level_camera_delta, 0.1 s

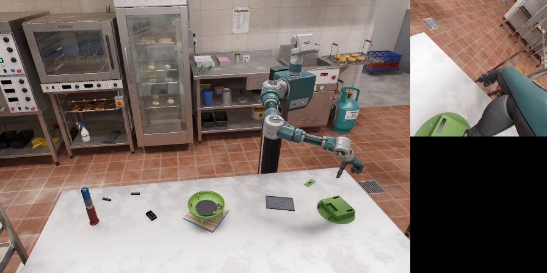R 709 877 1120, 0 100 0, 95 0 31, 96, tips 15 -12 123, 24 105 124, 6 106 125, -10 40 67, -21 39 60. Base. Camera 1069, -1 50 87, 100 2 0

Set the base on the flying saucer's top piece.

R498504490t500502501i500499500m500498500r500499500l500500500 B500500500
